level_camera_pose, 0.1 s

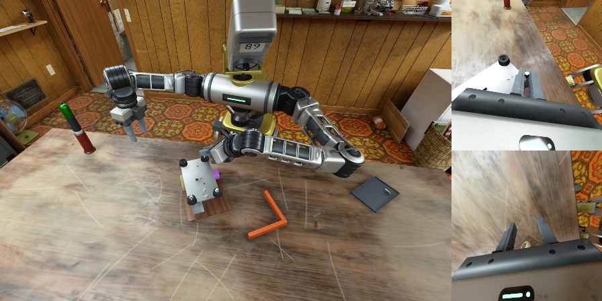R -316 462 588, 0 100 0, 35 0 94, 44. L -76 496 531, -71 55 44, 57 7 82, 11. Base. Camera 635, 0 68 73, 100 1 0
R421616397500600500535500594044 L481624383429555544557507582011 B500500500

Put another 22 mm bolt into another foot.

L481625383429555544557507582000
